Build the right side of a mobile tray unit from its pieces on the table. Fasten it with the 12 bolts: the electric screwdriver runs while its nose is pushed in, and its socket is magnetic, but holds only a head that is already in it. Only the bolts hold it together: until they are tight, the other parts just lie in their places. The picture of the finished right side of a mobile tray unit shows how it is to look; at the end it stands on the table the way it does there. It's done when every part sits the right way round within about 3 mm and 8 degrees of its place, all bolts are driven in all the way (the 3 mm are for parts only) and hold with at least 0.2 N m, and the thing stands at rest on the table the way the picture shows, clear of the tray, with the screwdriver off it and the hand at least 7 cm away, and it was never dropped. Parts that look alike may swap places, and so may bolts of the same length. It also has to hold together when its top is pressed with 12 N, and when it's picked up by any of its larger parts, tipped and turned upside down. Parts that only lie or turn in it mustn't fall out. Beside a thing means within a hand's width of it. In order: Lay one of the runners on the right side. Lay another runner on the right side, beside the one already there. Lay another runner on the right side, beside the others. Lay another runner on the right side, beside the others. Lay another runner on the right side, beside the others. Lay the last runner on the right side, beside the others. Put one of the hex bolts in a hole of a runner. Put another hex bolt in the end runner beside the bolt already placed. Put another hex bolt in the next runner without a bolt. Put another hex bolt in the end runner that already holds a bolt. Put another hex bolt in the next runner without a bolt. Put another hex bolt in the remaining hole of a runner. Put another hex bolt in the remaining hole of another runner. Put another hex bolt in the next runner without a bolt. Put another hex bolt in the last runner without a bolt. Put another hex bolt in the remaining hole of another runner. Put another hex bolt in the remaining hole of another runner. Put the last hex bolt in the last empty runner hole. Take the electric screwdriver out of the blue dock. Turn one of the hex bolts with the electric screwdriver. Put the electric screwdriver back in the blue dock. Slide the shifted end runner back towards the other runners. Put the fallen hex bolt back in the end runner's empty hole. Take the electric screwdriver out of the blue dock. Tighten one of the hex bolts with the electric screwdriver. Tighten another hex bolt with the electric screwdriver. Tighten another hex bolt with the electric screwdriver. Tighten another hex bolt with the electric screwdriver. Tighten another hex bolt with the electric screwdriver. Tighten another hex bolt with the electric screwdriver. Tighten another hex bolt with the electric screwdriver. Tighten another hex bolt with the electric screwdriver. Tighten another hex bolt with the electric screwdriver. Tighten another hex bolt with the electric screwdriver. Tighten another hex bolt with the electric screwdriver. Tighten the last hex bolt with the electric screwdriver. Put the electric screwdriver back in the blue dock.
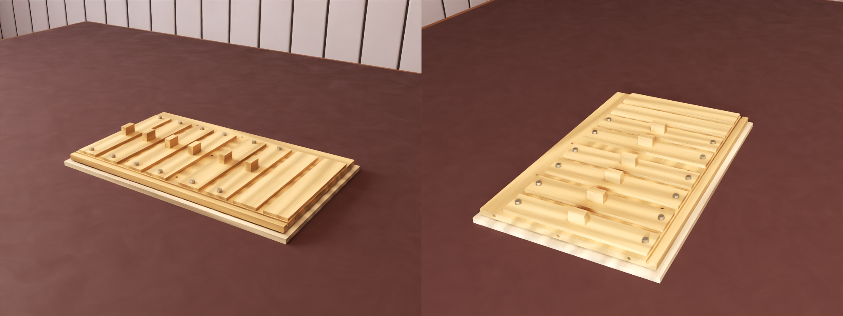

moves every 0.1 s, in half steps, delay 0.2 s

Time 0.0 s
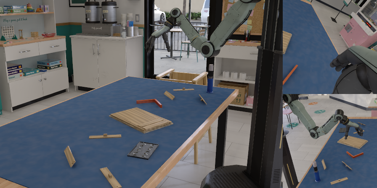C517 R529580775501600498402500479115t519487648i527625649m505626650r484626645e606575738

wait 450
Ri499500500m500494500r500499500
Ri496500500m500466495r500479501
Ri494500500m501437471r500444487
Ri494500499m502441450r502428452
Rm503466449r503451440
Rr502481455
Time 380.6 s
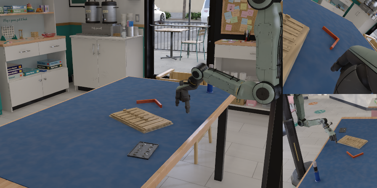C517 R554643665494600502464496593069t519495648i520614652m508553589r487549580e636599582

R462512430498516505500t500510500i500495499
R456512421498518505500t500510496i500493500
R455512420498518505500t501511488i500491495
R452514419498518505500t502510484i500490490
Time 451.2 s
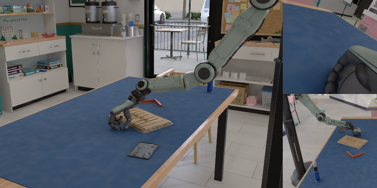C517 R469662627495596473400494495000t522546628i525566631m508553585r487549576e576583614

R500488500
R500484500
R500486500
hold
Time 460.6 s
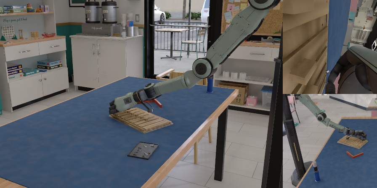C517 R460656678446555563424500435000t522546628i525566631m508553584r487549575e575580623

hold
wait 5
R500502500
R500504500
R500506500
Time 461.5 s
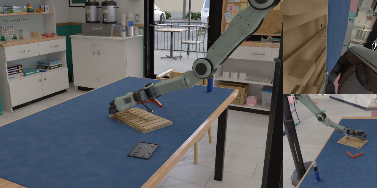C517 R460656677446555563424500435000t522546628i525566631m508553584r487549575e576580623

hold
hold
hold
hold
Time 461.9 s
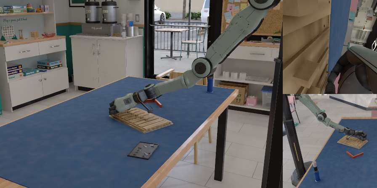C517 R460657677446555563424500435000t522546628i525566630m508553584r487549575e575579624

hold
hold
Rt500501500i500499500
Rt500499500i500501500
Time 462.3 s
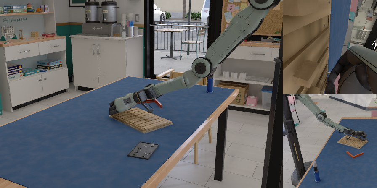C517 R460657677446555563424500435000t522546628i525566630m508553584r487549575e575579624

hold
Rt500498500i500502500
Rt500498500i499503500m500500503r500500502
Rm500500504r500500504
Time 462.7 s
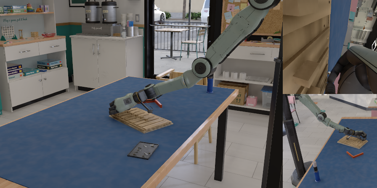C517 R460657677446555563424500435000t522545628i525566630m508553584r487549575e575579624

Ri500502500m500500504
Ri500501500r500500503
R502496499
R502492499m500500501
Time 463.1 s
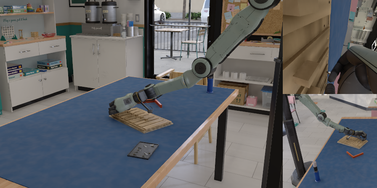C517 R460657677446555563424500435000t522543628i524569631m508553588r487549578e575579624

R501488497
R503482496
R505480496
R503478496501498502500
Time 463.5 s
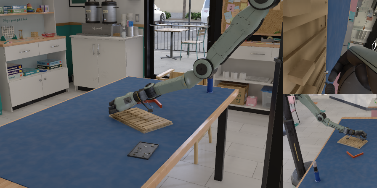C517 R460655677446555563424500435000t522543628i524570631m508553589r487549580e576581623

R501486497
R500496500500500500500
hold
hold
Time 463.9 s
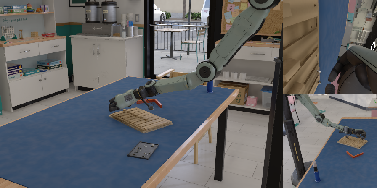C517 R461651676445555563425500434000t522543628i524570631m508553589r487549580e580583621

hold
hold
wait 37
R503500492497500499500
R507500481496498495500
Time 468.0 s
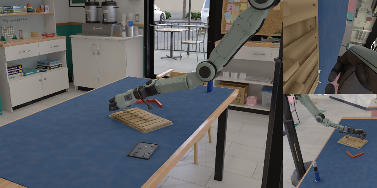C517 R460651677445555563425500434000t522543628i524570631m508553589r487549580e580583621

R511500464492494493500
R519500447486490489500
R524502431481488483500
R528502420479486479500
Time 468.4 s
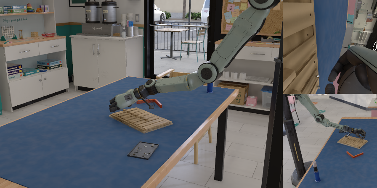C517 R462651672446559559426500432000t522543628i524570631m508553589r487549580e582585618

R527502414478484477500
R528504411477484475500
R528504409476484474500
R528506405476482474500
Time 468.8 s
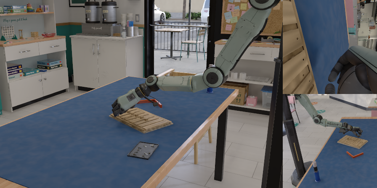C517 R468652654450575544434499425000t522543628i524570631m508553589r487549580e587589613

R528506405479482475500
R528506405479484475500
R527506407480484472500
R523504409480482472500
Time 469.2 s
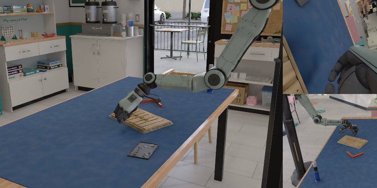C517 R474653633461589525443498418000t522543628i524570631m508553589r487549580e587590610

R523504409482482471500
R525504408481482469500
R527506407484482470500
R525506408484482470500
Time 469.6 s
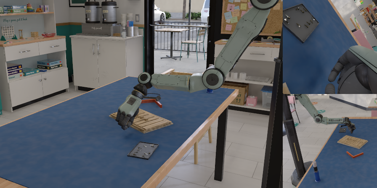C517 R480655612479597508453497412000t522543628i524570631m508553589r487549580e583589607

R525506408485482469500
R522504407485482469500
R521504414486484471500
R520502426490488474500
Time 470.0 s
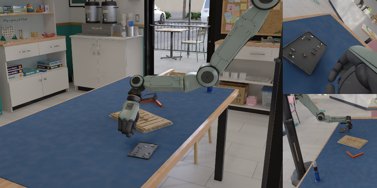C517 R487656592501600495464496407000t522543628i524570631m508553589r487549580e574585604

R514500442493490481500
R510500460494492487500
R506500480
R501500493
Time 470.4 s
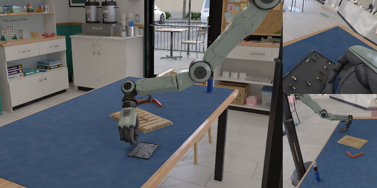C517 R491657575521597489473495404000t522543628i524570631m508553589r487549580e564578600

hold
hold
hold
hold
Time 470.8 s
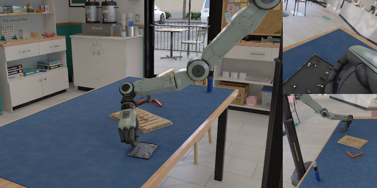C517 R492657572524596488475494403000t522543628i524570631m508553589r487549580e563577599

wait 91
R502500499
R506502499499498498500
R510508497
R512512497500496500500
R514516498
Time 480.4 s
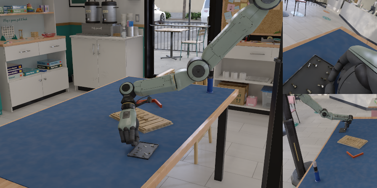C517 R493657572524596488475494403000t522543628i524570631m508553589r487549580e563577599

R510516497500498500500
R506514499500498500500
R502508499
R500504500
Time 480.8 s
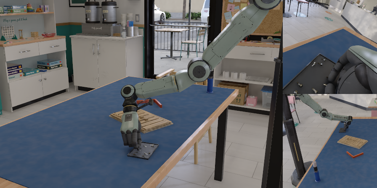C517 R495660572525596488477494403000t522543628i524570631m508553589r487549580e563578599

R500502500
hold
hold
hold
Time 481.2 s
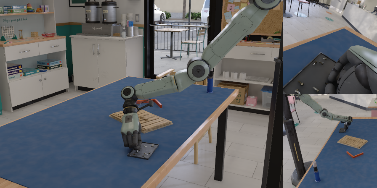C517 R495661571525596488478494403000t522543628i524570630m508553589r487549580e563577599

hold
hold
hold
hold
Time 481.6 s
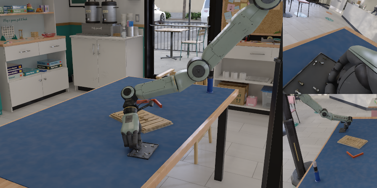C517 R495662572524596488478493403000t522543628i524569630m508553589r487549580e563577599

R498498501
R498496501
R498500501
R500504500
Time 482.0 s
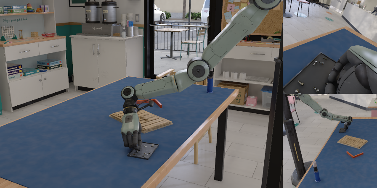C517 R495661572525596488478494403000t522543628i524570630m508553589r487549580e563577599

hold
hold
hold
hold
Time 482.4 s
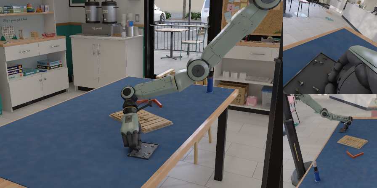C517 R495662572525596488478494403000t522543629i524570630m508553589r487549580e562577599

hold
Rt501500501
hold
Rt500501500i500499500
Rt500505500i501495500
hold
Rt500504500i500495500
Rt500500499i500499499
Rm500500498r500500498
Rm500500496r500500497
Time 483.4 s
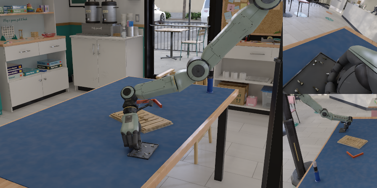C517 R495661572525596488478494403000t522546629i525566631m508553589r487549580e562577599

Rt500502499i500498499r500500497
R500496500m500500497r500500497
R500494500
R500494500
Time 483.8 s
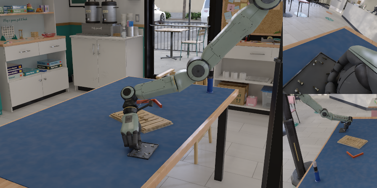C517 R495662572525596488478494403000t522546628i525566630m508553586r487549577e562577599

R500492500
R500490500
R499486498
R499484498
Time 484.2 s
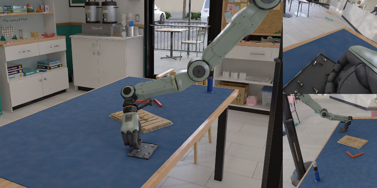C517 R495660572524596488478494403000t522546628i525566630m508553585r487549575e563578599

R500490500
hold
hold
hold
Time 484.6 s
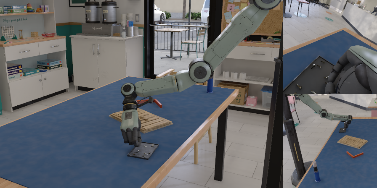C517 R495657572524596488478494403000t522546628i525566630m508553585r487549575e565579598

hold
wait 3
R500498504501500502500
R497494512501502506500
R493490528503506510500
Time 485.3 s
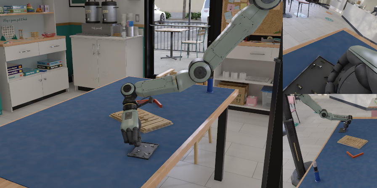C517 R495657572524596488478494403000t522546628i525566630m508553585r487549575e565579599

R490486545506508517500
R487484562507510523500
R486484573508514527500
R485484580512516530500
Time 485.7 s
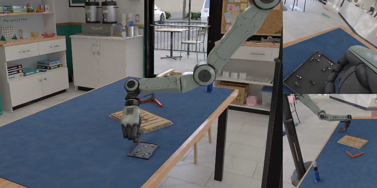C517 R493655579514599491474494404000t522546628i525566630m508553585r487549575e570583600

R484486583513514532500
R482488584513514532500
R479492586515514531500
R478494584515514531500
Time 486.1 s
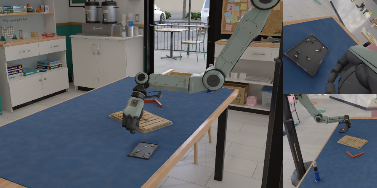C517 R489652598490599499464495407000t522546628i525566630m508553585r487549575e582589603

R479494581516514530500
R479492581516516530500
R478492579518516529500
R478494579518514529500
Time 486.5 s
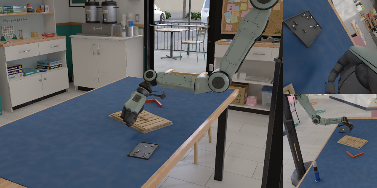C517 R484650617468594512455497411000t522546628i525566630m508553585r487549575e590592605

R478496579518514529500
R479498581521514530500
R479502581523514529500
R478506579522514527500
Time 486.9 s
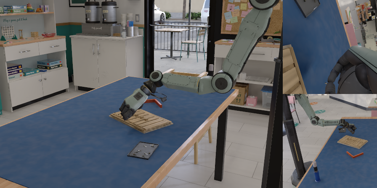C517 R479649635451582529446498416000t522546628i525566630m508553585r487549575e595594607

R477508577521514525500
R481512571520514524500
R484516559518510520500
R489520543513508514500
